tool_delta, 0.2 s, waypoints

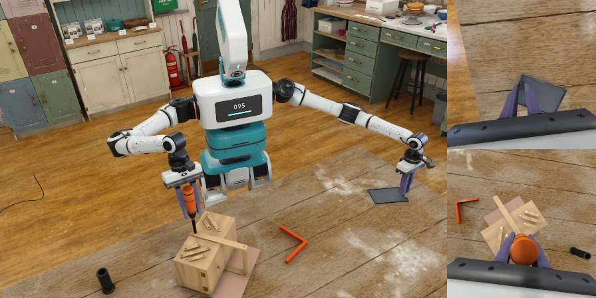R -175 828 886, 12 96 -24, -90 0 -44, 37. L 722 1057 1189, 0 100 0, -86 0 -50, 18. Base. Camera 1854, -4 55 84, 100 8 0

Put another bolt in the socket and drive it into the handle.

R499501505500500500464 L500500500500500500501 B500500500
